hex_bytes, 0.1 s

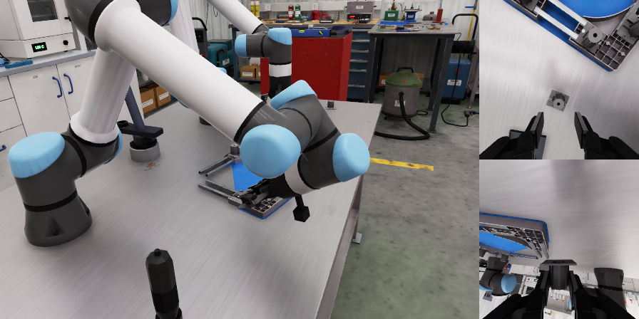R 12 428 711, -60 57 56, -61 13 -78, 27. L 128 423 1226, 1 100 -1, -99 1 14, 46. Camera 1283, -2 43 90, 100 4 0

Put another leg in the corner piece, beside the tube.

82E6C98207E872B864D57800800800800800800763
